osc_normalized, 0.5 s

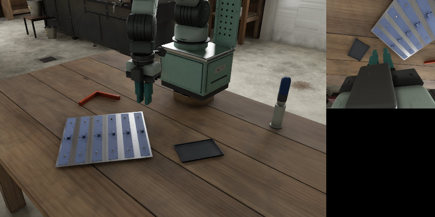R 435 141 196, 0 0 -100, 29 -96 0, 18. Camera 975 748 609, -63 -61 -48, -70 72 0

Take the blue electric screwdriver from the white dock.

[-0.386, 0.200, 0.379, 0.005, -0.012, 0.224, -0.29]
